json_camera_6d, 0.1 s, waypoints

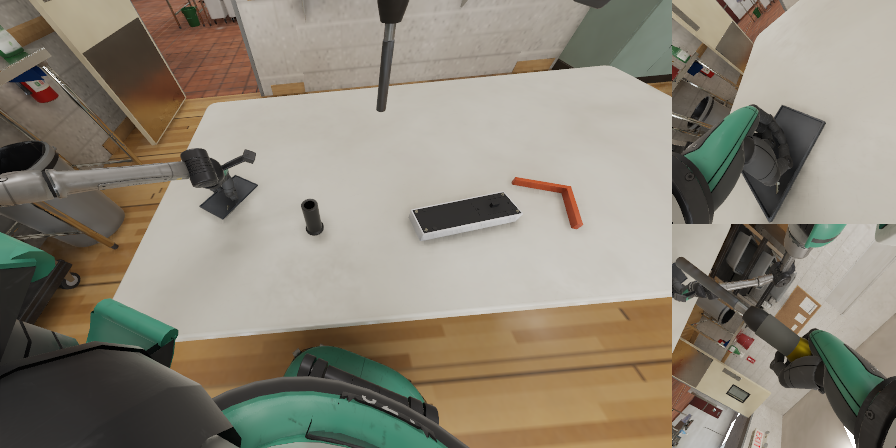R 9 -275 160, -58 -60 56, -80 55 -24, 0, tips 35 61 104, 20 35 71, 5 35 71, -9 30 66, -21 29 64. L -308 -89 679, 4 55 83, 47 72 -50, 0, tips 18 -39 106, 19 -52 107, 7 -44 71, -10 -40 63, -22 -39 57. Base. Head 20 46. Camera 487, -6 -57 -82
{"right": {"position": [0.009, -0.275, 0.160], "rotation": [0.162, 0.585, 0.795, -0.800, 0.549, -0.240], "gripper": 0.000, "thumb": [0.035, 0.061, 0.104], "index": [0.020, 0.035, 0.071], "middle": [0.005, 0.035, 0.071], "ring": [-0.009, 0.030, 0.066], "little": [-0.021, 0.029, 0.064]}, "left": {"position": [-0.308, -0.089, 0.679], "rotation": [0.879, -0.417, 0.230, 0.474, 0.724, -0.501], "gripper": 0.000, "thumb": [0.018, -0.039, 0.106], "index": [0.019, -0.052, 0.107], "middle": [0.007, -0.044, 0.071], "ring": [-0.010, -0.040, 0.063], "little": [-0.022, -0.039, 0.057]}, "base": [0.000, 0.000, 0.000], "head": [0.348, 0.804]}

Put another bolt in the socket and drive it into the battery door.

{"right": {"position": [0.009, -0.274, 0.160], "rotation": [0.164, 0.591, 0.790, -0.804, 0.544, -0.240], "gripper": 0.000, "thumb": [0.034, 0.064, 0.103], "index": [0.021, 0.044, 0.056], "middle": [0.004, 0.044, 0.054], "ring": [-0.011, 0.042, 0.051], "little": [-0.021, 0.039, 0.047]}, "left": {"position": [-0.309, -0.098, 0.667], "rotation": [0.873, -0.428, 0.236, 0.487, 0.719, -0.496], "gripper": 0.000, "thumb": [0.018, -0.038, 0.106], "index": [0.019, -0.050, 0.107], "middle": [0.007, -0.044, 0.071], "ring": [-0.010, -0.040, 0.064], "little": [-0.021, -0.039, 0.058]}, "base": [0.000, 0.000, -0.001], "head": [0.347, 0.815]}
